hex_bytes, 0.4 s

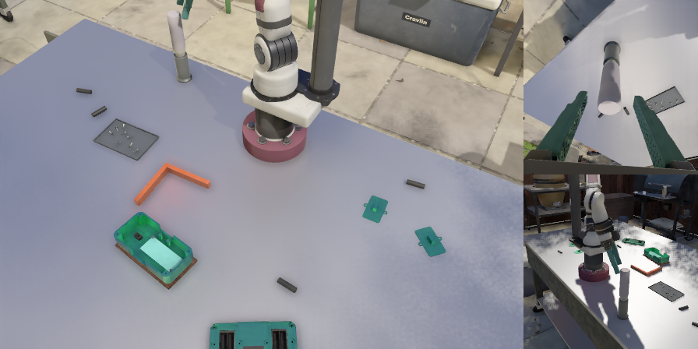R -218 704 1165, -33 94 -10, 28 0 -96, 62. Camera 936, -1 77 64, 100 1 0

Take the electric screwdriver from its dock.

7FB8009D58008008003B0
